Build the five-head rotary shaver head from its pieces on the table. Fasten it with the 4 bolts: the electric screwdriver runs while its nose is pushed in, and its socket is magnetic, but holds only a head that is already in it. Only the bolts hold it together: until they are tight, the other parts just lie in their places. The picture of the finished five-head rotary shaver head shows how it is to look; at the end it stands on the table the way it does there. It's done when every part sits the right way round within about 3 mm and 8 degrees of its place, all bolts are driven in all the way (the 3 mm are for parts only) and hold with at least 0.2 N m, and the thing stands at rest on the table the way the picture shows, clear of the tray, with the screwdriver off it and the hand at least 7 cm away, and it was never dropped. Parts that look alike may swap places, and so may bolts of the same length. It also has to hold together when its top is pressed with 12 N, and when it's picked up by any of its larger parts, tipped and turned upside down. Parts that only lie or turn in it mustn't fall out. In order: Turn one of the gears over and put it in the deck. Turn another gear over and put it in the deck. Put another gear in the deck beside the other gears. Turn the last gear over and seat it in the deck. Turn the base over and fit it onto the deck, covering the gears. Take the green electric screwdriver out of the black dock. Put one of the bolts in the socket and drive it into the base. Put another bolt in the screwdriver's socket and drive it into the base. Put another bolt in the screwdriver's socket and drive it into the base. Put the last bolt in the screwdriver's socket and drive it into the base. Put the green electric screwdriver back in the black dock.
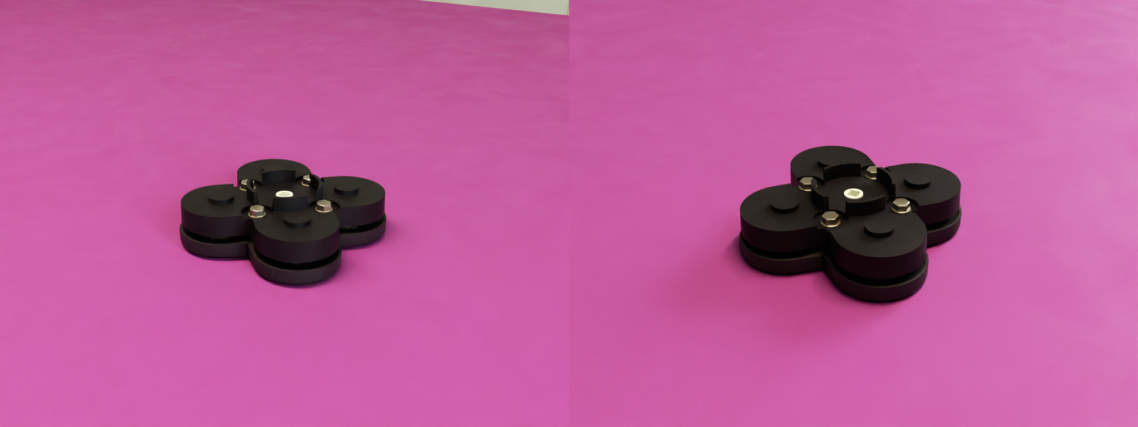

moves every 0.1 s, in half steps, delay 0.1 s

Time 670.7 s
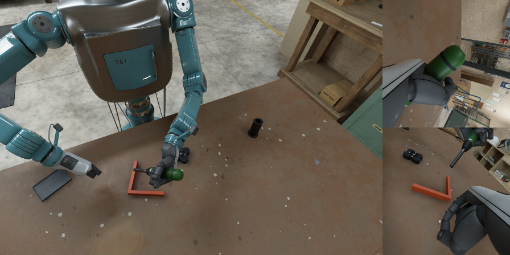C552 R418668329510598518590499456000t517540605i520552608m507545563e331608366 L474629305437458434485424563000t535436602i520462567m505462566e509644423

R516498501507534485500
R516496501507534485500
R514496502507534485500e493496507
R515496504506532484500
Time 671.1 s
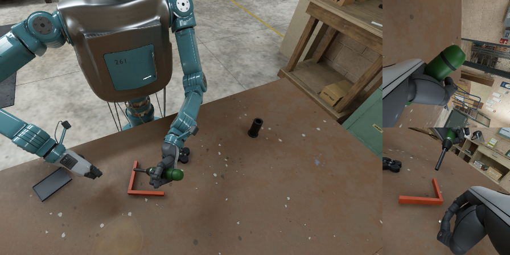C552 R422667329525595519575493435000t517540605i520552608m507545563e329608368 L474629305437458434485424563000t535436602i520462567m505462566e509644423

R515496504507532483500
R515500504507534483500
R517498503506534481500i501495497
R517496503506532481500
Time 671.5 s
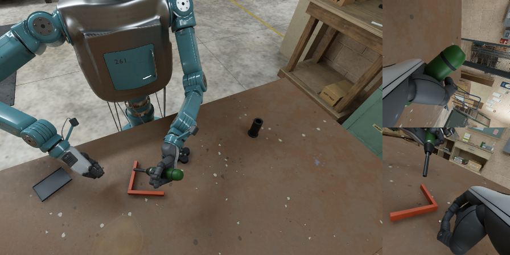C552 R426667330540590515556489418000t518540605i520552608m507545563e328609371 L474629305437458434485424563000t535436602i520462567m505462566e509643423

R514496502506532481500
R514498502503532480500
R515500504503532480500
R518500505505532479500
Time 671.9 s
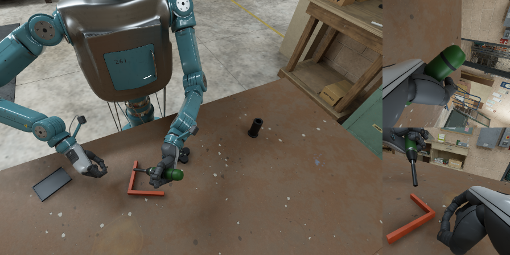C552 R430666330556583507534485407000t518540605i521552608m507545563e328616374 L474629305437458434485424563000t535436602i520462567m505462566e509643423

R519498506504532478500
R519498506503530476500
R517498507503530476500
R517500507503530476500e525562543
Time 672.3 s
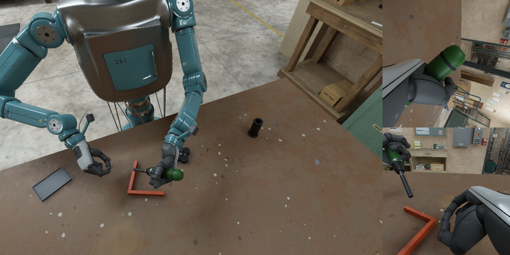C552 R435665331569573495509485402000t518540605i521552608m507545563e330628381 L474629305437458434485424563000t535436602i520462567m505462566e509643423

R519500506500528476500
R519500506499528474500
R519502509500526473500t501505498
R520502508500526473500
